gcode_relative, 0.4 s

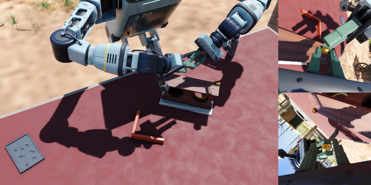R 527 -65 973, -1 88 -47, -49 -42 -77, 34. L 514 -42 970, 10 -85 -51, -62 -45 64, 17. Base. Camera 1165 -598 1727, -60 30 -74, 44 90 0

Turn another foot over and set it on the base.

T1 G91 G1 X0.3 Y1.3 Z-1.4 A0.0 B0.0 C0.0 S0.0
T2 G91 G1 X0.0 Y0.0 Z0.0 A0.0 B0.0 C0.0 S0.4
